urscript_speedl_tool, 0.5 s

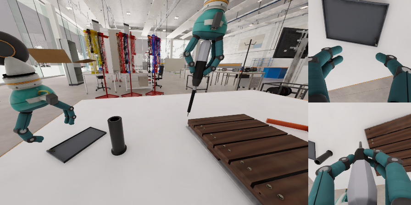R 142 13 346, -12 99 2, 99 12 -7, 18, tips 0 -17 144, 12 16 146, -12 20 146. L -327 198 289, 5 99 13, -33 14 -93, 69, tips 0 42 142, 12 -43 144, -12 -43 144. Base. Head -4 20. Camera 258, 0 34 94, 100 0 0

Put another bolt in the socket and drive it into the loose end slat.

speedl(in_tool([0.041, 0.049, 0.036, -0.20, 0.01, -0.24]), a=5) # right
rq_move(248) # right
set_thumb([0.000, 0.000, 0.000]) # right
set_index([0.000, 0.000, 0.000]) # right
set_middle([0.000, 0.000, 0.000]) # right
speedl(in_tool([0.000, 0.000, 0.000, 0.00, 0.00, 0.00]), a=5) # left
rq_move(113) # left
set_thumb([0.000, 0.000, 0.000]) # left
set_index([0.000, 0.000, 0.000]) # left
set_middle([0.000, 0.000, 0.000]) # left
set_base([0.000, 0.000, 0.000])
set_head([0.00, 0.00])
